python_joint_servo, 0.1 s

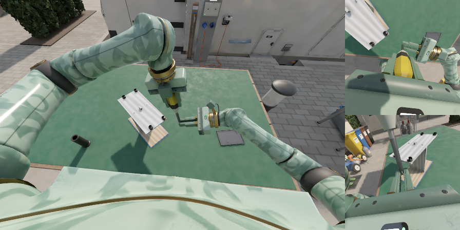R joints 28 37 -50 106 116 -54 -52, 371 -11 222, 0 94 -33, 100 0 1, 10. L joints 79 24 -69 116 126 -120 130, 370 27 357, 1 -21 -98, 1 -98 21, 33. Torso joints 412. Base. Head 5 57. Camera 113 7 676, 54 5 -84, 9 -100 0
right.servo_j([0.482, 0.650, -0.870, 1.854, 2.019, -0.935, -0.912])
right.gripper.move(0.010)
left.servo_j([1.386, 0.418, -1.199, 2.027, 2.191, -2.096, 2.272])
left.gripper.move(0.033)
torso.move(0.412)
base.move(0.000, 0.000, 0.000)
head.move(0.094, 0.991)

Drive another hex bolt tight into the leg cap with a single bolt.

right.servo_j([0.481, 0.651, -0.870, 1.858, 2.017, -0.934, -0.910])
left.servo_j([1.391, 0.421, -1.198, 2.029, 2.197, -2.096, 2.273])
left.gripper.move(0.000)
